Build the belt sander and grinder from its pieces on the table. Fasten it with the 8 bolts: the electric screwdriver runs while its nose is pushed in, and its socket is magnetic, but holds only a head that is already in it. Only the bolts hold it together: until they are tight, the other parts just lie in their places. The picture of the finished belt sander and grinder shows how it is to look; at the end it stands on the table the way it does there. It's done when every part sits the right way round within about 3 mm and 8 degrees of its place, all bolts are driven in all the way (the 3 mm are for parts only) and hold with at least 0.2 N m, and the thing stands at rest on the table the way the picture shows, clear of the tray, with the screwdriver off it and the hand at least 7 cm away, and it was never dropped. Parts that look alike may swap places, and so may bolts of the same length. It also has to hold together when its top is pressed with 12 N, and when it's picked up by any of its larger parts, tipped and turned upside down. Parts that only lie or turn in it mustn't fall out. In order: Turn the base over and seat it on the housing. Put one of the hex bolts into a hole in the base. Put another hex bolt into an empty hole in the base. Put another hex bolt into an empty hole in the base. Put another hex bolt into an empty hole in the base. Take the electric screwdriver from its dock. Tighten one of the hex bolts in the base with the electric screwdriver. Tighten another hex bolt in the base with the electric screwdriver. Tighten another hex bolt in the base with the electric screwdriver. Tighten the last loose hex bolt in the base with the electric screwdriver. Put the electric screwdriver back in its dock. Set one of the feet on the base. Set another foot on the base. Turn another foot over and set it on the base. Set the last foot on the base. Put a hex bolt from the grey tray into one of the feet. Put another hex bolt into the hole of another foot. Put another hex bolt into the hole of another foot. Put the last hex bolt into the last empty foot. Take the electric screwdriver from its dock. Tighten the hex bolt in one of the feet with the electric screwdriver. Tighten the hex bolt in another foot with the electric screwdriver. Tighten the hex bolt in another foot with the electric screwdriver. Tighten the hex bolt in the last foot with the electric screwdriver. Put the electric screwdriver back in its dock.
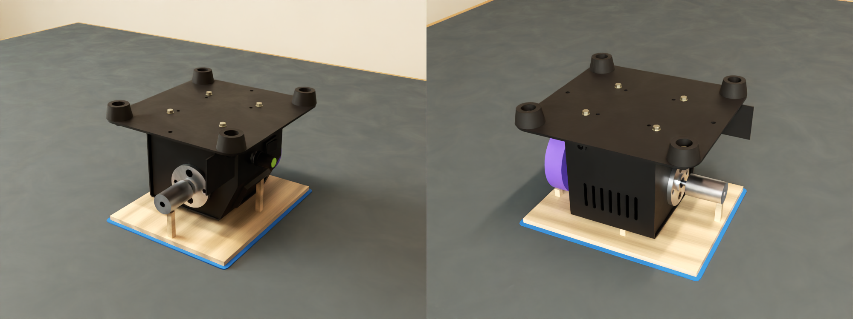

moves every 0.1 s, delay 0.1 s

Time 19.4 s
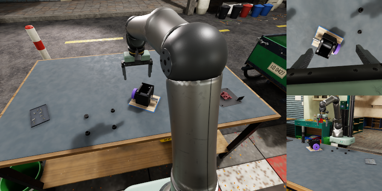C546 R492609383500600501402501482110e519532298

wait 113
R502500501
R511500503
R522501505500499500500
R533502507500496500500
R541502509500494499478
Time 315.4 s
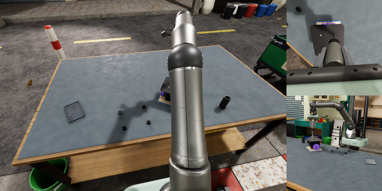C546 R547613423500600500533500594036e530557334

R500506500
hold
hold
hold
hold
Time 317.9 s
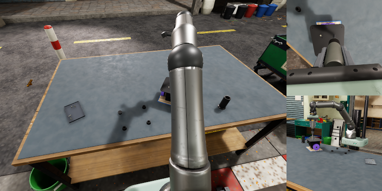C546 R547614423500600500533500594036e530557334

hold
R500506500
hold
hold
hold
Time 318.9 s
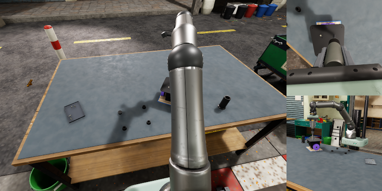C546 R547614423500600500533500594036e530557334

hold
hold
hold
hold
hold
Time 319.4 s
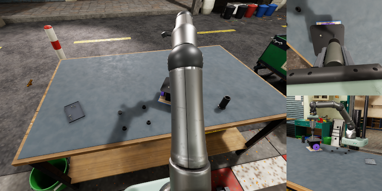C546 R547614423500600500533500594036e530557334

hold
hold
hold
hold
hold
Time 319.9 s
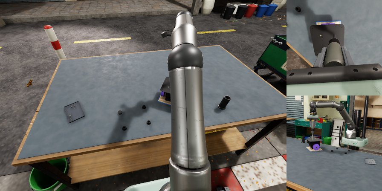C546 R547614423500600500533500594036e530557334

hold
hold
hold
hold
hold
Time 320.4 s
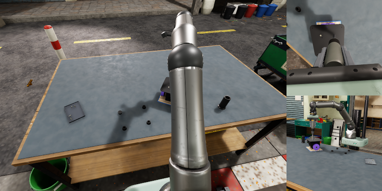C546 R547614423500600500533500594036e530557334

hold
hold
hold
hold
hold
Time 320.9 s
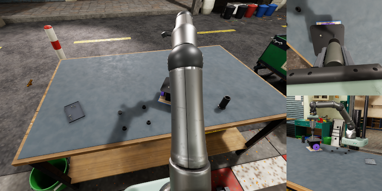C546 R547614423500600500533500594036e530557334

hold
hold
hold
hold
hold
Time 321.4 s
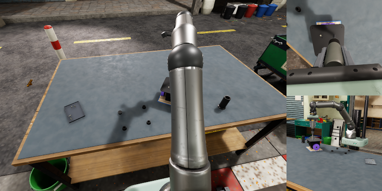C546 R547614423500600500533500594036e530557334

hold
hold
hold
hold
hold
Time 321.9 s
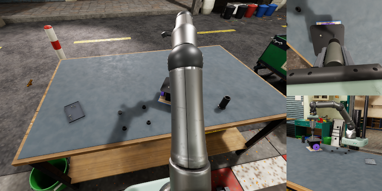C546 R547614423500600500533500594036e530557334

hold
hold
hold
hold
hold
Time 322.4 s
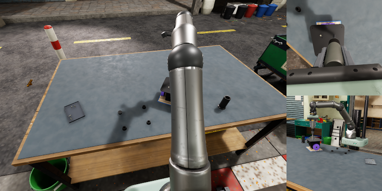C546 R547614423500600500533500594036e530557334

hold
hold
hold
R499505501
R499498501
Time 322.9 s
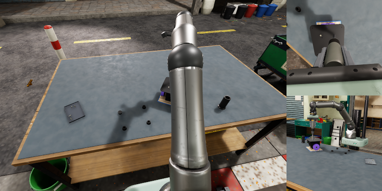C546 R547614423500600500533500594036e530557334

R498489499
R496486493
R492481484
R489488474
R487497467
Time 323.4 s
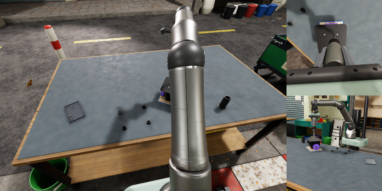C546 R544608417500600500533500594036e527550327

R490503473
R494506486
R497505495
hold
hold
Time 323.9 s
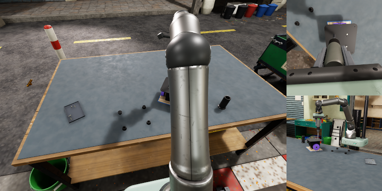C546 R541610409500600500533500594036e525544319

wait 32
R500500500
R500502501
hold
R500500501
R500500500
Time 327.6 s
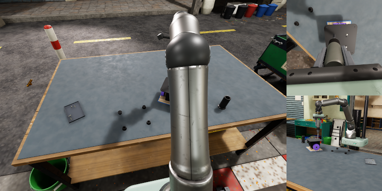C546 R541611409500600500533500594036e525544320

hold
R499500500
R500501500
R500500500
R500499500
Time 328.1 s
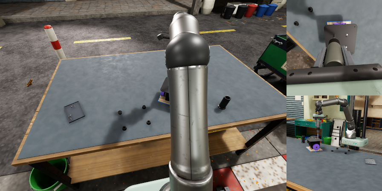C546 R541611409500600500533500594036e525544320

R500498500
R501498499
R502498499
R502499499
hold
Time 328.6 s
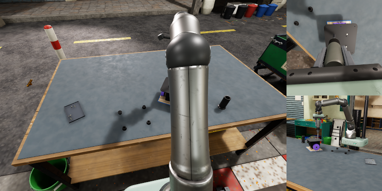C546 R541611409500600500533500594036e525544320

hold
hold
R499500500
hold
hold
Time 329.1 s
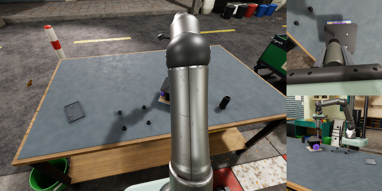C546 R541612409500600500533500594036e525544320

R500499500
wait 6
R500500500
R500502500
R500504500
hold
R500504500
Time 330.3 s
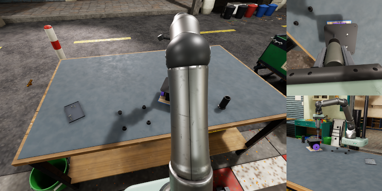C546 R541612409500600500533500594036e525544320

hold
R500504500
hold
R500505500
hold
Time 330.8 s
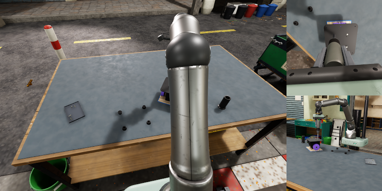C546 R541612409500600500533500594036e525544320

hold
hold
hold
R500505501
hold
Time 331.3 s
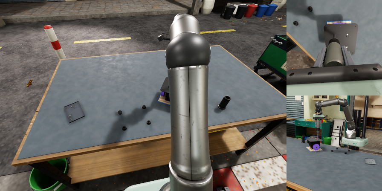C546 R541613409500600500533500594036e525544320

hold
R500504500
hold
R500505500
hold
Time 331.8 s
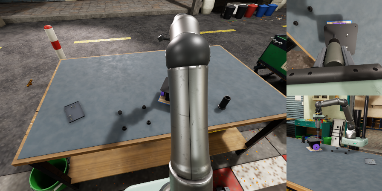C546 R541613409500600500533500594036e525544320

hold
hold
hold
R500505500
hold
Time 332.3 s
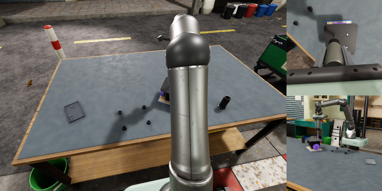C546 R541613409500600500533500594036e525544320

hold
hold
R500505500
hold
hold
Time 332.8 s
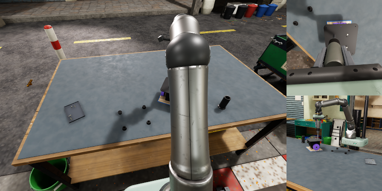C546 R541613409500600500533500594036e525544320

hold
hold
R499505500
hold
hold
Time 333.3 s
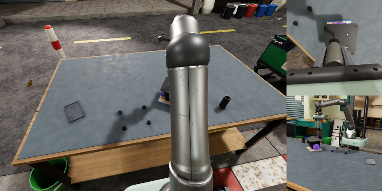C546 R541613409500600500533500594036e525544320

R500505500
hold
hold
hold
hold
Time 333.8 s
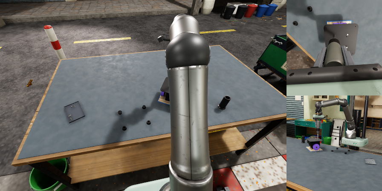C546 R541614409500600500533500594036e525544320

hold
R500505500
hold
hold
hold
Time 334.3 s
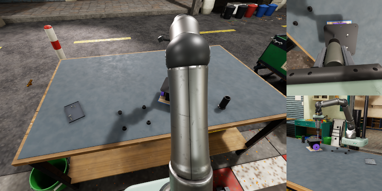C546 R541614409500600500533500594036e525544320

hold
R500505500
hold
hold
hold
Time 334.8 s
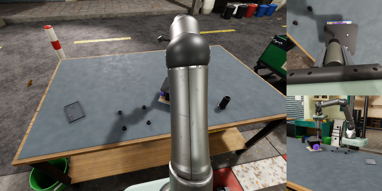C546 R541614409500600500533500595036e525544320

R500505501
hold
hold
hold
hold
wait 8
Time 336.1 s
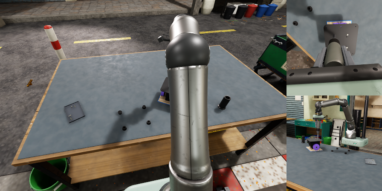C546 R541614409500600500533500594036e525544320

hold
hold
R499499500
R499491499
R505486496
R513481493
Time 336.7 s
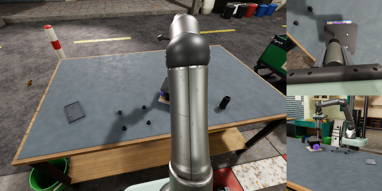C546 R542610408500600500533500594036e525543319

R525487489
R534495486
R531501488
R519506493499500500500
R508506497499500500500
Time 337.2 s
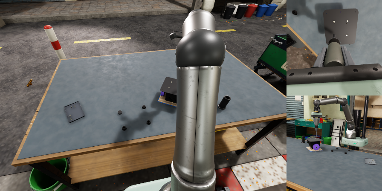C546 R556609403500600499533501594036e530541316

hold
hold
hold
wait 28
R501501501
R501503502
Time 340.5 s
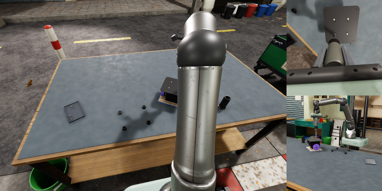C546 R557610403500600499533501594036e531541316

hold
R500501500
hold
R500500500
R500500500
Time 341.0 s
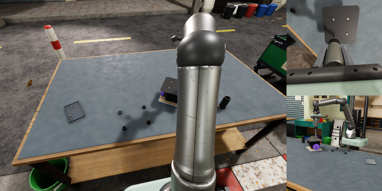C546 R557611403500600499533501594036e531541317

hold
R500501500
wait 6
R500502500
R500503500
R500503500
R500504500
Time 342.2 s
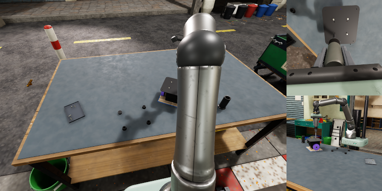C546 R557612403500600499533501594036e531541317

R500504500
R500504500
hold
R500504500
hold
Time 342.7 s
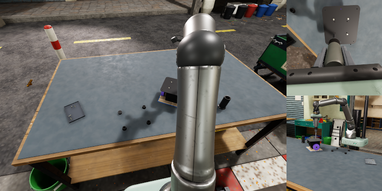C546 R557612403500600499533501594036e531542317

hold
R500504500
hold
hold
R500504501
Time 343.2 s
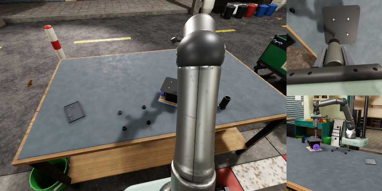C546 R557613403500600499533501594036e530541317

hold
hold
R500504500
hold
R500504500
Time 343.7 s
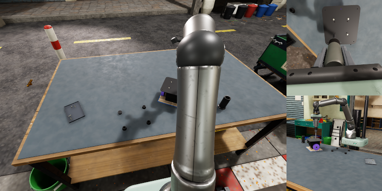C546 R557613403500600499533501594036e530542317

hold
R500504501
hold
R500505501
hold
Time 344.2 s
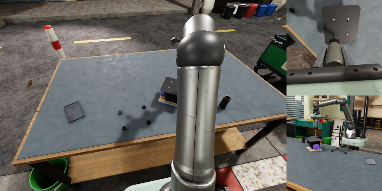C546 R557613403500600499533501594036e530542317

hold
hold
hold
hold
hold
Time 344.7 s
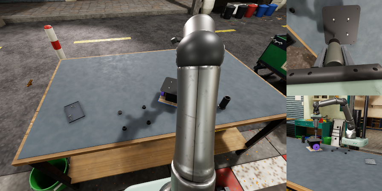C546 R557613403500600499533501594036e530542318

R500505500
hold
hold
hold
hold
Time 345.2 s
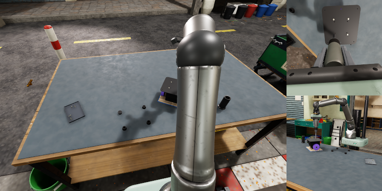C546 R557613403500600499533501594036e530542317

hold
hold
R500505501
hold
hold
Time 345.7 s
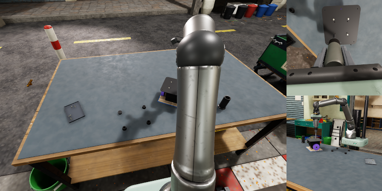C546 R557614403500600499533501594036e530542318

hold
R500505500
hold
hold
hold
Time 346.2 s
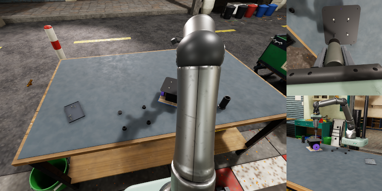C546 R557614403500600499533501594036e530542317

hold
hold
hold
hold
hold
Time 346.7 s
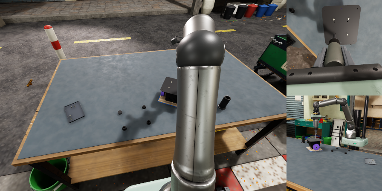C546 R557614403500600499533501594036e530542317

R500505501
hold
hold
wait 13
R500504500
hold
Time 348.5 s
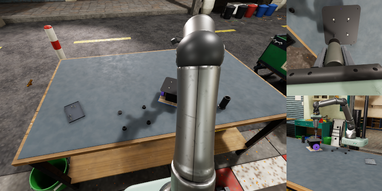C546 R557614403500600499533501594036e530542317

hold
hold
hold
R500496500
R501487500
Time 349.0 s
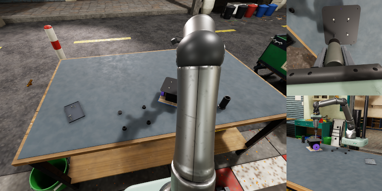C546 R557613403500600499533501594036e530541317

R513484498500501500500
R529482496500503500500
R541490495500504500500
R545498494500504500500
R548499493500505500500
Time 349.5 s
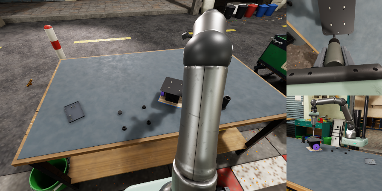C546 R573608401500600499538501592036e537542318

R550497493501506500500
R549499492501506500500
R547500491500506500500
R547500492500506500500
R548499493500506499500
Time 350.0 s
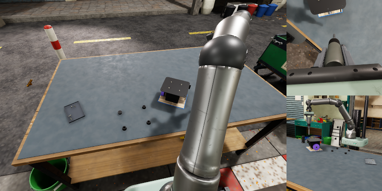C546 R601607396499600499549501587036e549547322

R549500493500506499500
R549501493500505500500
R546504494500504500500
R540507497500503500500
R527510499
